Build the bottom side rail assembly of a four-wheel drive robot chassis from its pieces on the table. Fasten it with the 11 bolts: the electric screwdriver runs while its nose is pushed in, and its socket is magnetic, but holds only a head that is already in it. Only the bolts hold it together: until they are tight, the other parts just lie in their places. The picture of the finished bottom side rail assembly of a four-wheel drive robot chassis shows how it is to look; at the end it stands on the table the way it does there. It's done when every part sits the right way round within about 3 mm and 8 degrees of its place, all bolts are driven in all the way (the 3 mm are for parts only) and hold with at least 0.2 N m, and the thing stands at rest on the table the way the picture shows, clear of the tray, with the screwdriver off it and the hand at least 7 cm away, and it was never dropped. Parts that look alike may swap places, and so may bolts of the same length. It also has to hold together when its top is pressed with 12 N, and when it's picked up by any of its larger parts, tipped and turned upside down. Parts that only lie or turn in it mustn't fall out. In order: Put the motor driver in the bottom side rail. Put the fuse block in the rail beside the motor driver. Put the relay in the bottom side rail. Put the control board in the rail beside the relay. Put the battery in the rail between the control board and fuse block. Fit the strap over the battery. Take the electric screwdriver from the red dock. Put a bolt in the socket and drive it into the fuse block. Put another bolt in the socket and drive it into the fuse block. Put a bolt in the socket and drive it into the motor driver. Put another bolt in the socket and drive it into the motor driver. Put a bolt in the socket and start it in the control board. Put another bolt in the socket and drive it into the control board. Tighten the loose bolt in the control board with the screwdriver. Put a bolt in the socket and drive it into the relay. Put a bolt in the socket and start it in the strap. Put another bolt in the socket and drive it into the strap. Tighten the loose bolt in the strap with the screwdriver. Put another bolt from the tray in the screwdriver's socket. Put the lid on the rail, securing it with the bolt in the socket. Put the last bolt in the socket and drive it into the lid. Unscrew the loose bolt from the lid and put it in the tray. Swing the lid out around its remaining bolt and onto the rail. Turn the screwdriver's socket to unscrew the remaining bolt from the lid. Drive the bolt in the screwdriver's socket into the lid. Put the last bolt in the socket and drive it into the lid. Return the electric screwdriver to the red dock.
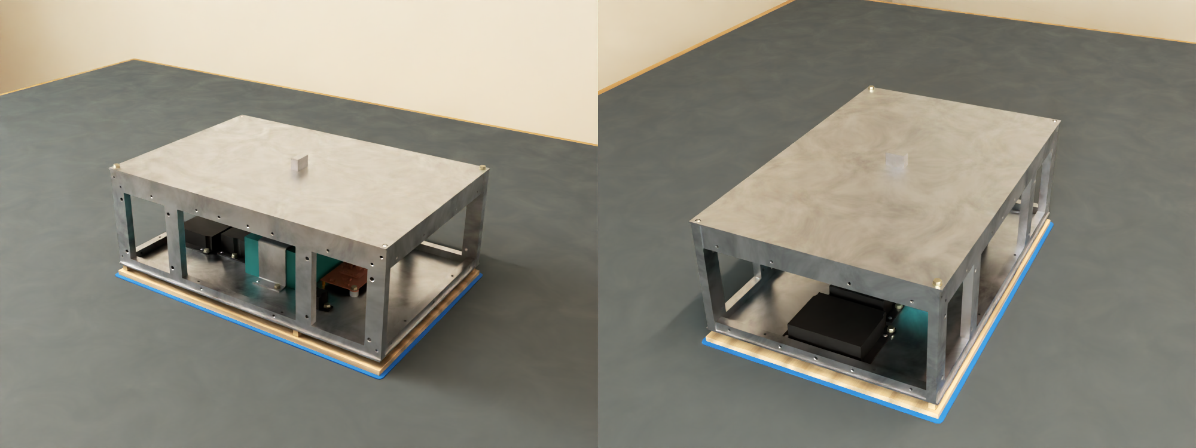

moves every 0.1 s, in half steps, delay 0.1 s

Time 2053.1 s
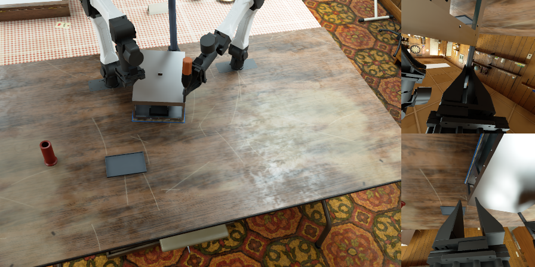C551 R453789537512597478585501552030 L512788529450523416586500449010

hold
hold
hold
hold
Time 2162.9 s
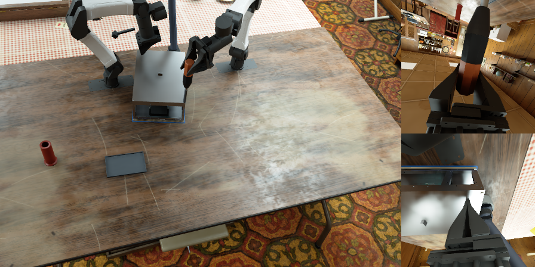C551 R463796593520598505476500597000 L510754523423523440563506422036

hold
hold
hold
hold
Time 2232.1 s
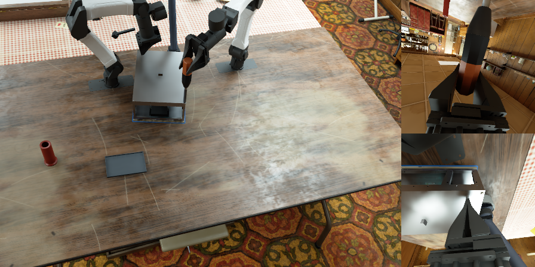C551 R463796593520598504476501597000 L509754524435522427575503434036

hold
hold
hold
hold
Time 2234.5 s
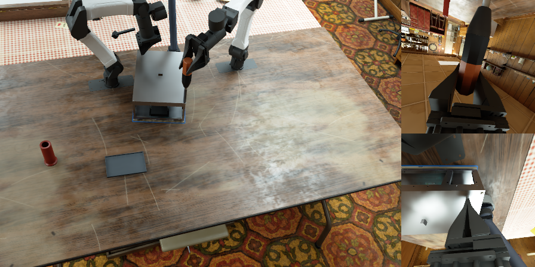C551 R463796593520598504476501597000 L509754524435522427575503434036

hold
hold
hold
hold
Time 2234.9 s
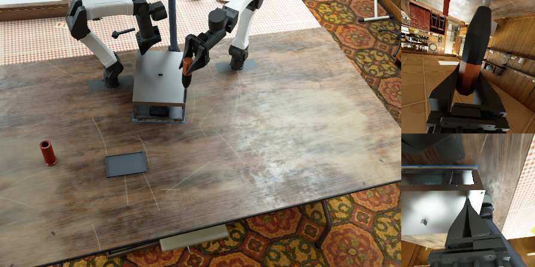C551 R463796593520598504476501597000 L509754524435522427575503434036

hold
hold
hold
hold
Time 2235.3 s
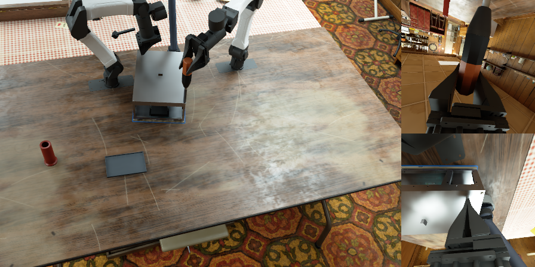C551 R463796593520598504476501597000 L509754524435522427575503434036

hold
hold
hold
hold
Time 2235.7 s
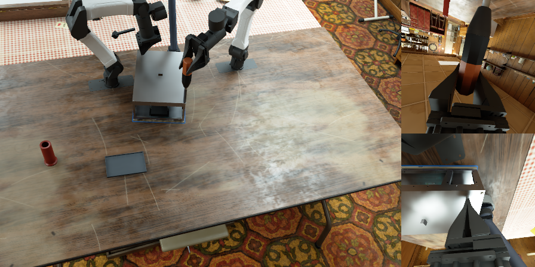C551 R463796593520598504476501597000 L509754524435522427575503434036

hold
hold
hold
hold
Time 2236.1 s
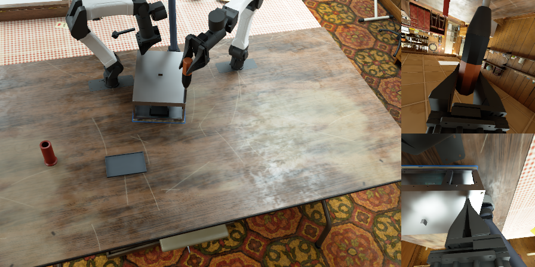C551 R463796593520598504476501597000 L509754524435522427575503434036

hold
hold
hold
hold
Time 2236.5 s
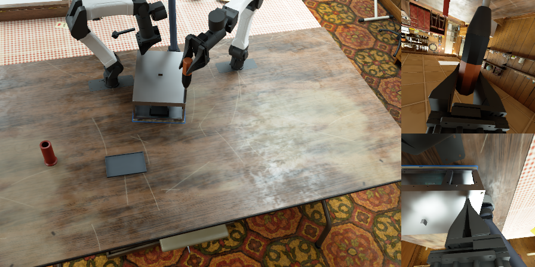C551 R463796593520598504476501597000 L509754524435522427575503434036

hold
hold
hold
hold
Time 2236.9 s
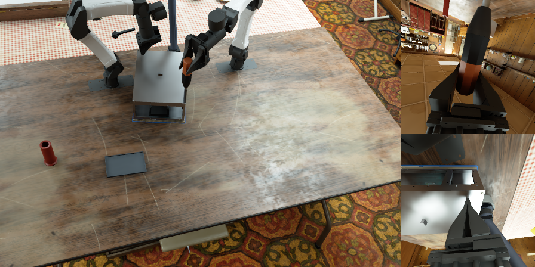C551 R463796593520598504476501597000 L509754524435522427575503434036

hold
hold
hold
hold
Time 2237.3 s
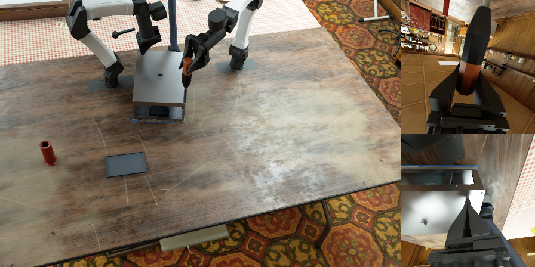C551 R463796593520598504476501597000 L509754524435522427575503434036

hold
hold
R485512495
R487508494497500510500
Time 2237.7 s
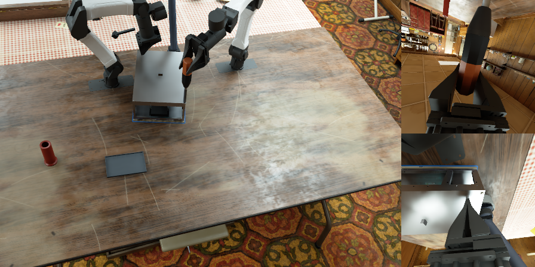C551 R463796593520598504476501597000 L509754524435522427575503434036

R492506494498500508500
R493504496499500506500
R493504496500500504500
R495502497
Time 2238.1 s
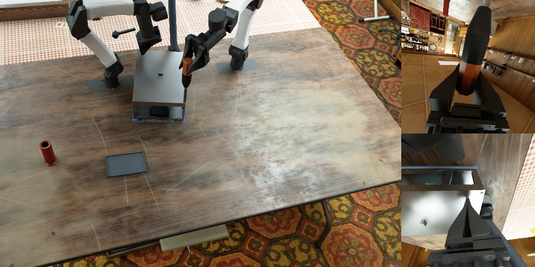C551 R463796593519598505476500597000 L509754524435522427575503434036

R496500498499500502500
R497498501
R499500502499500502500
R502498501502500501500
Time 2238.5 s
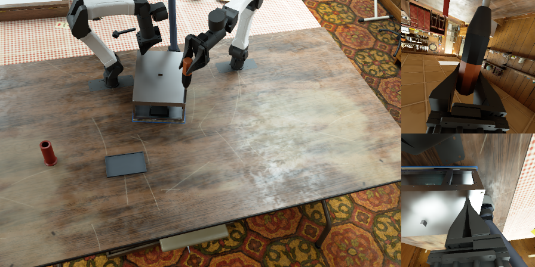C551 R463796593518598504477500597000 L509754524435522427575503434036

hold
hold
R500496500
R500492500
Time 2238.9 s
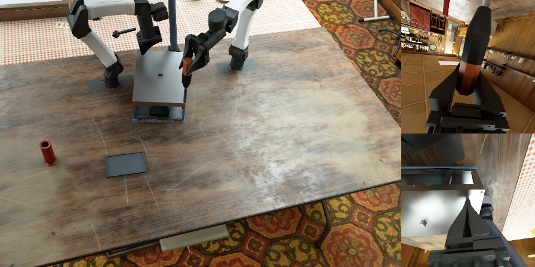C551 R463796593518598505476499597000 L509754524435522427575503434036

R499488502
R499486502
R499486502
R499486502
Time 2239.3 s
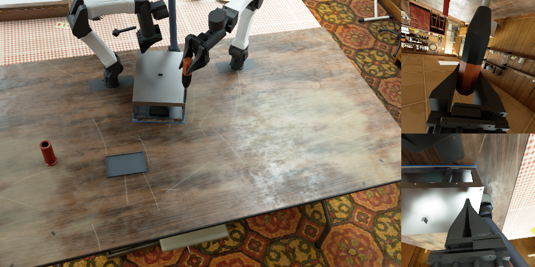C551 R463793593518598505476499597000 L509754524435522427575503434036

R499488502500500500500
hold
hold
hold
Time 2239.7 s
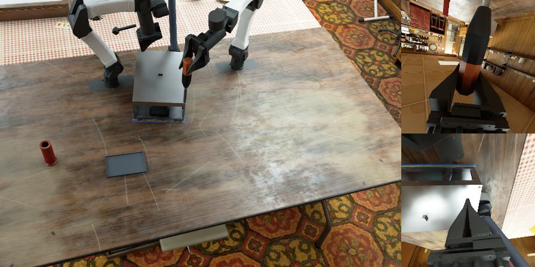C551 R463792593518598505476499597000 L509754524435522427575503434036

hold
hold
hold
R498500499
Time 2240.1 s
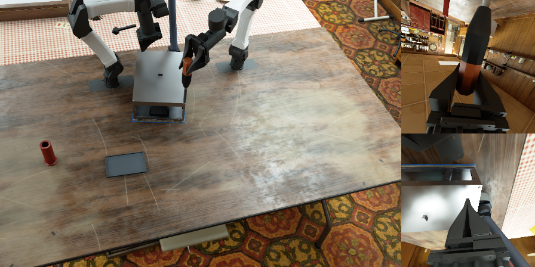C551 R463792593518598505476499597000 L509754524435522427575503434036

hold
hold
hold
hold
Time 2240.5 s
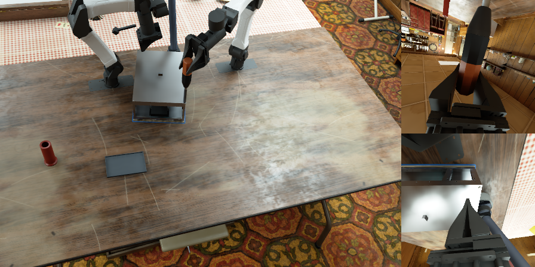C551 R463791593518598505476499597000 L509754524435522427575503434036

hold
hold
hold
hold
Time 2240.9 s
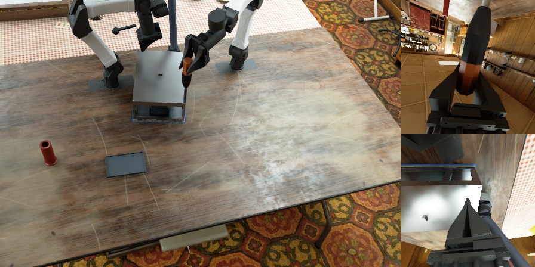C551 R463791593518598505476499597000 L509754524435522427575503434036

hold
hold
hold
hold
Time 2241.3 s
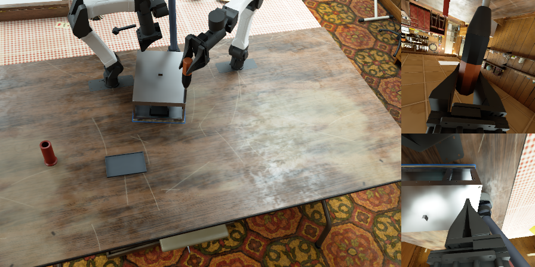C551 R463791593518598505476499597000 L509754524435522427575503434036

hold
hold
hold
hold
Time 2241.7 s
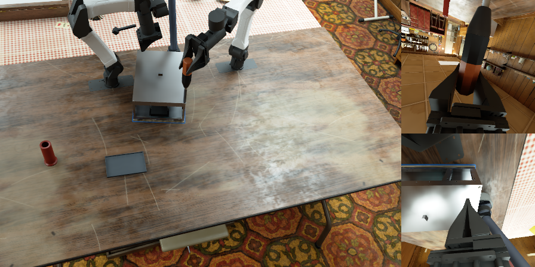C551 R463791593518598505476499597000 L509754524435522427575503434036

hold
hold
hold
hold
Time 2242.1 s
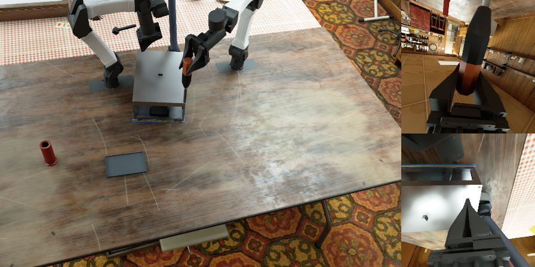C551 R463791593518598505476499597000 L509754524435522427575503434036

hold
hold
hold
hold
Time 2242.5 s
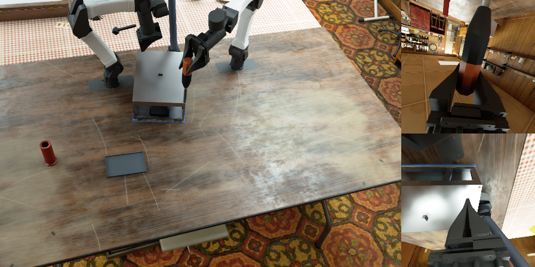C551 R463791593518598505476499597000 L509754524435522427575503434036

hold
hold
hold
hold
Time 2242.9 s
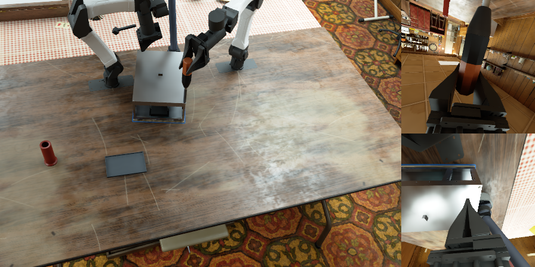C551 R463791593518598505476499597000 L509754524435522427575503434036

hold
hold
hold
hold
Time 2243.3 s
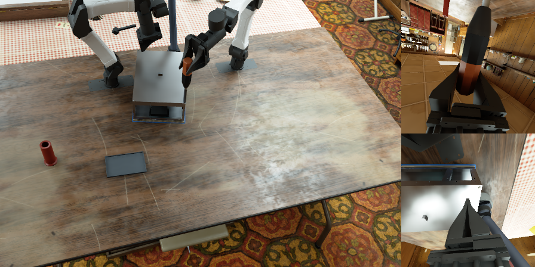C551 R463791593518598505476499597000 L509754524435522427575502434036

hold
hold
hold
hold
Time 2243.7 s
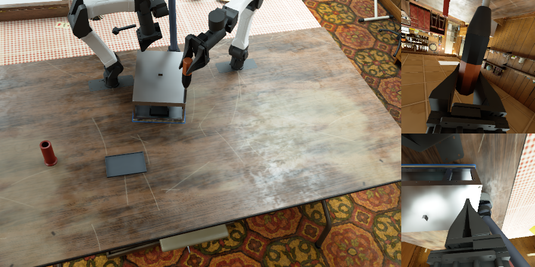C551 R463791593518598505476499597000 L509754524435522427575502434036

hold
hold
hold
hold
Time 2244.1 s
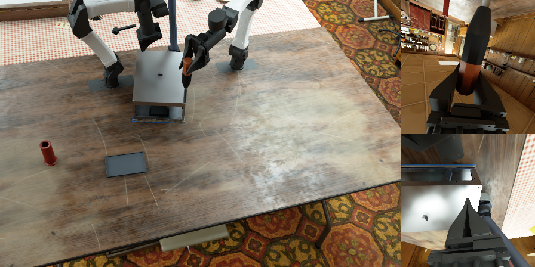C551 R463792593518598505476499597000 L509754524435522427575502434036

hold
hold
L495466493489500508500
L496478496492500507500
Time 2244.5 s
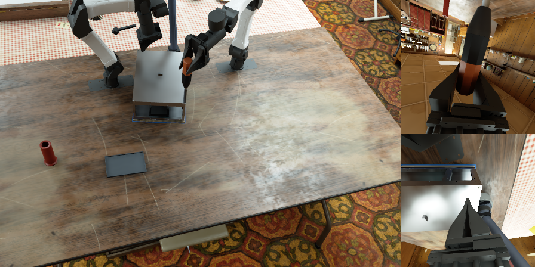C551 R463792593518598505476499597000 L509754524435522427575502434036

L496488498496500504500
L498496499498500504500
L501498498
L498498499499500502500
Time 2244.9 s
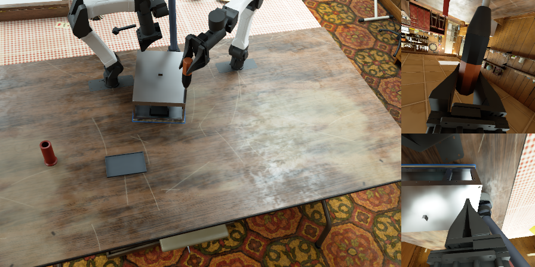C551 R463792593518598505476499597000 L509754524435522427575502434035

hold
hold
hold
hold
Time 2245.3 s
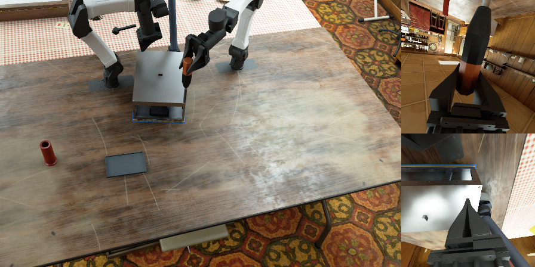C551 R463792593518598505476499597000 L509754524435522427575502434035

hold
hold
hold
hold
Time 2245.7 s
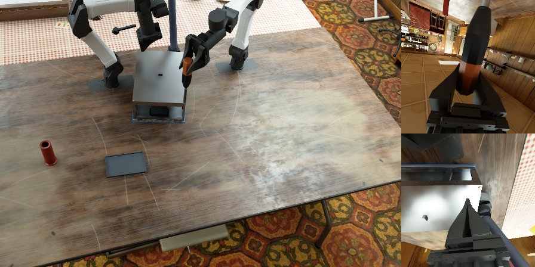C551 R463792593518598505476499597000 L509754524435522427575502434035

hold
hold
L498498499499500502527
hold
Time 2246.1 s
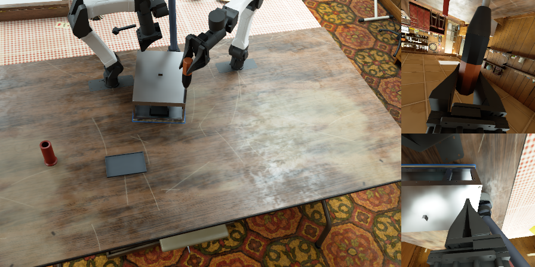C551 R463792593518598505476499597000 L509754524435522427575502434035

hold
hold
hold
hold
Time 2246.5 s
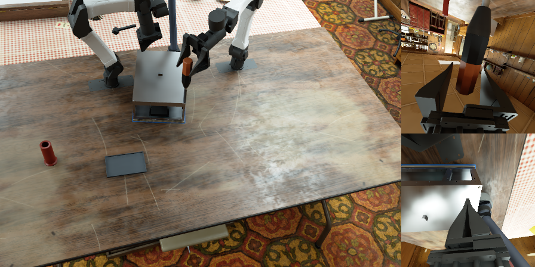C551 R463792593518598505476499597000 L509754524435521427575502434062

hold
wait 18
L500498500
L504496504
L508492511
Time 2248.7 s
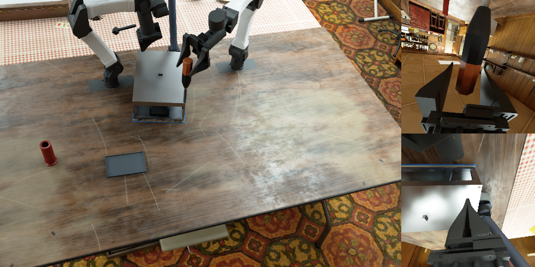C551 R463792593518598505476499597000 L509754524435521427575502434062

L517490520
L524490528500500500500
L532490534
L533494537499500497500
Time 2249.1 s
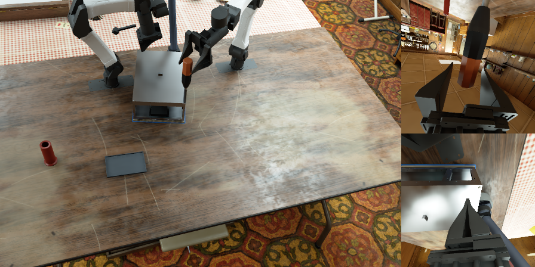C551 R463792593518598505476499597000 L511752527435521427575503434062

L532506539498500490500
L529522535498502486500
L526546529497506483500
L520568523495512484503
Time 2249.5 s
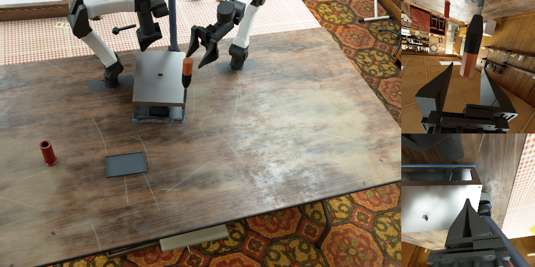C551 R463792593518598505476499597000 L517752534435523427575498433062

L514588516496516491500
L507594508495520502497
L499592497494524513500
L494584490493526519497
